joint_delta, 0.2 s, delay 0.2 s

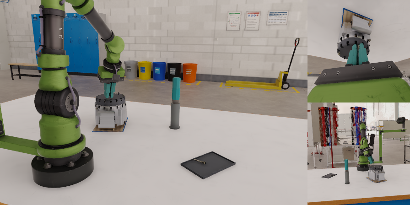R joints -4 -1 -9 129 16 49 -88, 339 37 159, 26 30 -92, -76 65 -1, 8. Camera -504 -452 383, 91 31 -26, 33 -94 1

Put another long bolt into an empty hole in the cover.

R500500500501501499499515
